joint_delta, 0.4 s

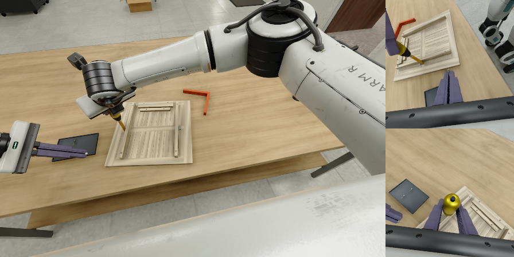R joints 93 -6 -106 77 -119 56 -112, 552 176 142, 54 31 -79, 50 -87 0, 32. L joints 17 58 -17 93 -82 80 -96, 441 292 68, 10 -65 -76, -95 17 -27, 2. Torso joints 342. Base. Head -12 55. Camera 140 -15 540, 56 -12 -82, -21 -98 0

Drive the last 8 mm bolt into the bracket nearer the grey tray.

R496500499498499496501468 L556399466423529471676498
